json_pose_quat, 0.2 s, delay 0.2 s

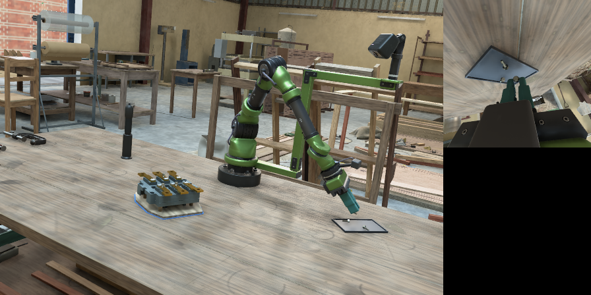R 88 480 53, -22 59 -78, -97 -20 12, 11. Camera 1481 820 532, -83 -51 -23, -54 83 10
{"arm": {"position": [0.088, 0.480, 0.053], "rotation": [0.163, -0.717, 0.613, 0.290], "gripper": 0.011}}

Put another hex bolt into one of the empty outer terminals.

{"arm": {"position": [0.129, 0.415, 0.064], "rotation": [0.148, -0.652, 0.712, 0.213], "gripper": 0.000}}
